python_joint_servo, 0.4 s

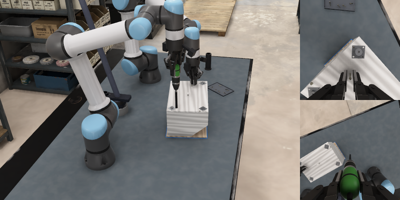R joints 4 -16 89 73 90 24, 407 -260 444, 0 0 -100, -35 -94 0, 35. L joints 24 -2 116 116 90 81, 414 112 190, 4 -2 -100, 83 -55 4, 13. Camera 736 -1582 1143, -28 80 -53, 95 29 -6
right.servo_j([0.074, -0.281, 1.560, 1.279, 1.569, 0.427])
right.gripper.move(0.035)
left.servo_j([0.424, -0.039, 2.033, 2.033, 1.565, 1.412])
left.gripper.move(0.013)

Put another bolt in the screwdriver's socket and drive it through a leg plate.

right.servo_j([0.074, -0.280, 1.557, 1.277, 1.569, 0.427])
right.gripper.move(0.025)
left.servo_j([0.425, -0.036, 2.038, 2.042, 1.565, 1.414])
